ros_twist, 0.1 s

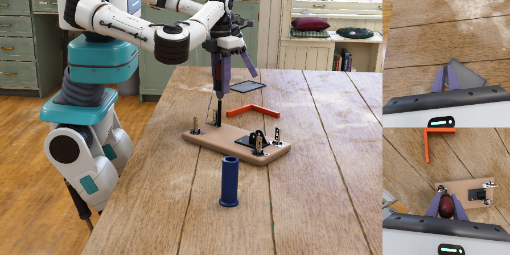R 432 -104 151, 5 4 -100, 64 -77 0, 32. L 547 463 47, 50 2 -87, 6 -100 1, 11. Base. Camera 485 -1640 619, -9 93 -36, 100 10 1

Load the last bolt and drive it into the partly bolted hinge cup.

right_twist: {linear: {x: 0.000, y: 0.000, z: 0.000}, angular: {x: 0.00, y: 0.00, z: 0.00}}
right_gripper: {position: 0.000}
left_twist: {linear: {x: 0.000, y: 0.000, z: 0.000}, angular: {x: 0.00, y: 0.00, z: 0.00}}
left_gripper: {position: 0.011}
cmd_vel: {linear: {x: 0.000, y: 0.000}, angular: {z: 0.00}}
